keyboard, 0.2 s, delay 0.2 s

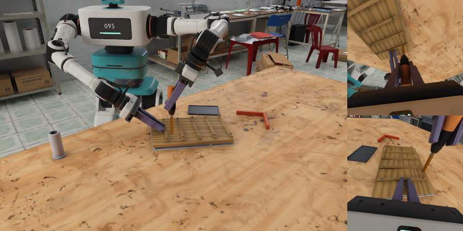R -53 540 956, 81 58 -7, -9 0 -100, 12. L -19 409 889, -49 87 3, -8 -1 -100, 30. Base. Camera 580, 0 45 89, 100 0 0

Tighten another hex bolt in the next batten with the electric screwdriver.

L> d13 f2 w1 q2 x30
